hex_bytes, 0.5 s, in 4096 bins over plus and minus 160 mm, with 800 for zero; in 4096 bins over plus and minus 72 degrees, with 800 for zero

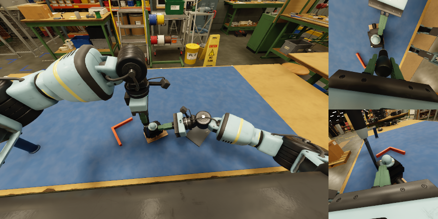R -18 483 286, -96 29 -2, -2 -1 100, 0. L -77 341 256, 1 100 0, 7 0 -100, 35. Base. Head -4 50. Camera 1342, 0 76 64, 100 0 0

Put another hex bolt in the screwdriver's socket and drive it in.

800800800800800800FFF80080080F800800800FFF800800800800800
